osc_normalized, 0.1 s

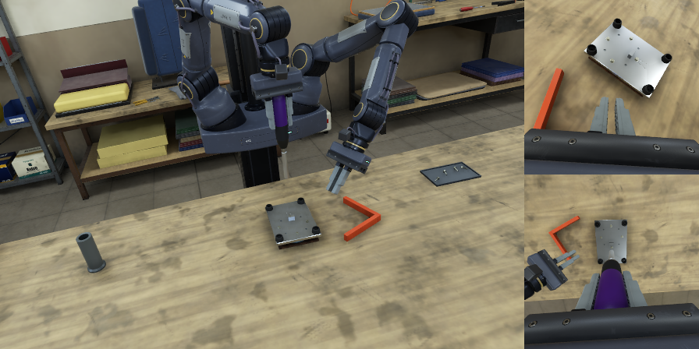R 547 -44 323, 1 0 -100, 0 -100 0, 32. L 528 91 85, 21 -58 -78, -88 -47 11, 9. Base. Camera 1398 -246 688, -85 14 -50, 23 97 -12

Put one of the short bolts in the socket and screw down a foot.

[0.000, 0.000, 0.000, 0.000, 0.000, 0.000, 1.00, -0.015, 0.136, -0.009, 0.030, 0.048, 0.053, 0.82, 0.000, 0.000, 0.000]
